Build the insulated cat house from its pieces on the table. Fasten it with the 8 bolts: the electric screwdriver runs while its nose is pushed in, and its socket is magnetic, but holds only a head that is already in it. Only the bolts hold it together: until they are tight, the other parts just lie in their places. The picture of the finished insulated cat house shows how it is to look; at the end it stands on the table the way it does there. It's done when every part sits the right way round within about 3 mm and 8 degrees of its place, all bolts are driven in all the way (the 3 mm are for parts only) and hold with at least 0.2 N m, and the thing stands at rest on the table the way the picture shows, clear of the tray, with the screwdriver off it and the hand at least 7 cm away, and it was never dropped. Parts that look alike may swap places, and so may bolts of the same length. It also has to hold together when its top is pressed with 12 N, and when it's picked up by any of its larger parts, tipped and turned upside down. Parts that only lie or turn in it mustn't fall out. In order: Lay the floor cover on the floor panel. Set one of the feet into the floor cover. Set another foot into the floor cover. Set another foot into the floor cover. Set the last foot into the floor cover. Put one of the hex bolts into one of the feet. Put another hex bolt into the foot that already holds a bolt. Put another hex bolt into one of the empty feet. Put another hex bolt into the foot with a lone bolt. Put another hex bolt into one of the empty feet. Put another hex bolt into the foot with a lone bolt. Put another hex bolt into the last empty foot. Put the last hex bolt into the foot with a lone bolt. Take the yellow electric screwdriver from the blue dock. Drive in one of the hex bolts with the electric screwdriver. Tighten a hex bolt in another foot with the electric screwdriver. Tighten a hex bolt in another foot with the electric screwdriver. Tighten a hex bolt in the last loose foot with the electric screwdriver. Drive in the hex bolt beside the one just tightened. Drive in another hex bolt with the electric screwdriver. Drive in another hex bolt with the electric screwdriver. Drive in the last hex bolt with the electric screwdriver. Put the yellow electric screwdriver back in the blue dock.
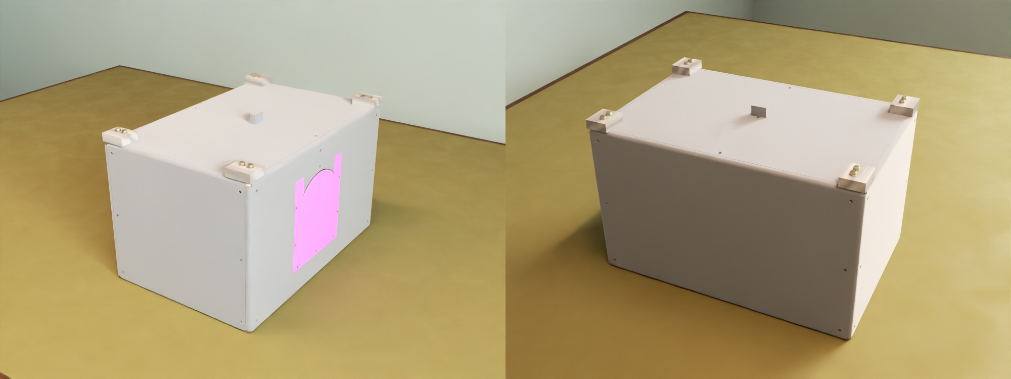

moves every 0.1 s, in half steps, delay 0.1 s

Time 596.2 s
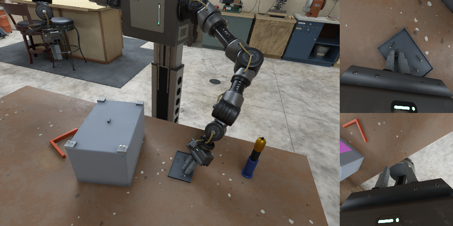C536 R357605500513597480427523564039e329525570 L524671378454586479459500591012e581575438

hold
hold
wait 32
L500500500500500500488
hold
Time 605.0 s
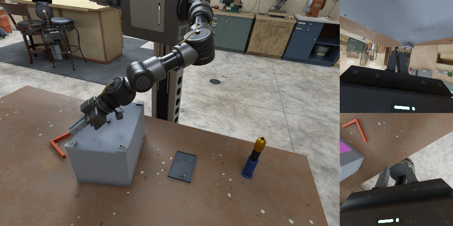C536 R357605500513597480427522564039e329524570 L421617373424559473535502406006e527555419

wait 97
L501500498
L503500497
L502498494498500499500
L504498493
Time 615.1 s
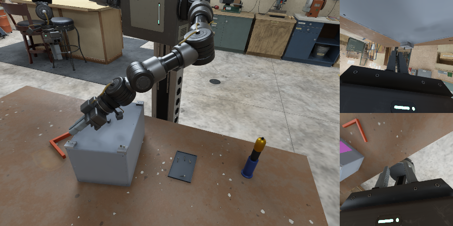C536 R357605500513597480427522564039e329524570 L422617373424559473535502406006e527555419

L503498490
L505500488
L505500488
L506500489
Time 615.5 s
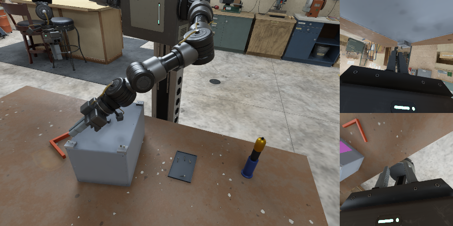C536 R357605500513597480427522564039e329524570 L422617370424559473535502406006e527555419

L505500491
L505500488
L503502490
L504504493
